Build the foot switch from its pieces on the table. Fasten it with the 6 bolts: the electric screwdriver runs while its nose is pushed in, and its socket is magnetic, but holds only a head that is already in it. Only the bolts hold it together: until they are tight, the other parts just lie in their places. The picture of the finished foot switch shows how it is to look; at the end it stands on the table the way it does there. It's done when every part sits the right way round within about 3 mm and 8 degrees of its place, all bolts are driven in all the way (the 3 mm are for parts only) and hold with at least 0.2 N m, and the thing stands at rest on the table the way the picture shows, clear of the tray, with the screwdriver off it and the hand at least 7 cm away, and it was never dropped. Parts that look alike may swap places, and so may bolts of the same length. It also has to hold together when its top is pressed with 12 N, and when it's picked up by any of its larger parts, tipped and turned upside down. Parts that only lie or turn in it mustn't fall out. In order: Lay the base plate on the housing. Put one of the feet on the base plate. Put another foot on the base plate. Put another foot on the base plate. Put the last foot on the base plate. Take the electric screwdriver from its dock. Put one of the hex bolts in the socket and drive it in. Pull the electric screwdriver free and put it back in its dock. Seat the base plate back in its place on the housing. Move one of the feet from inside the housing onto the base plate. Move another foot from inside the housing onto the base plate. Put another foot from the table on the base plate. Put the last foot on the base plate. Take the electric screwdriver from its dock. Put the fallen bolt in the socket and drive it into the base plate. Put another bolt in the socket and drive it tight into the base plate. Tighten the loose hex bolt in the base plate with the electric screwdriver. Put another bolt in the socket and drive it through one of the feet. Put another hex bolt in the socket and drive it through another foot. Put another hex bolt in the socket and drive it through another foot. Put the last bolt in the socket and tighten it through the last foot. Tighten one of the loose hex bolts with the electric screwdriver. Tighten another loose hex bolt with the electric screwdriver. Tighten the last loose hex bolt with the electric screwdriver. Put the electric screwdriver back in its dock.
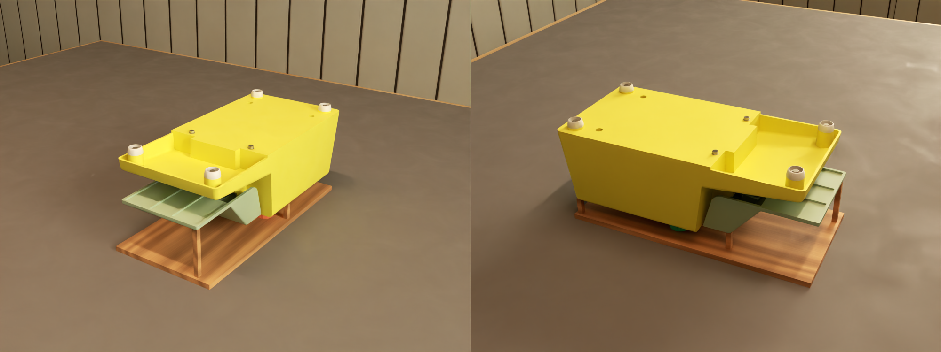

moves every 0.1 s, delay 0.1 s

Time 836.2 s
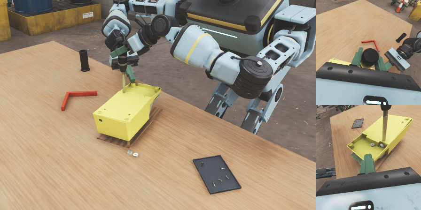C530 R478634525537549421410499456000e459587643 L464598508420552529534500594033e568595451

hold
hold
hold
hold
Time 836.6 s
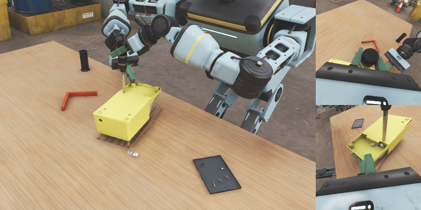C530 R478634525537549421410499456000e459587643 L464598508420552529535500594033e568595451

hold
hold
hold
hold
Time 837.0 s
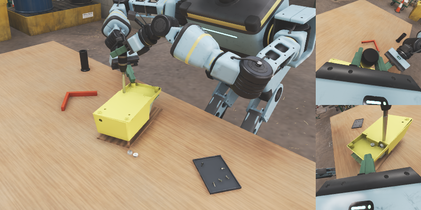C530 R478634525537549421410498456000e459587643 L464598508420552529535500594033e568595451

hold
hold
L498504497
L498503497
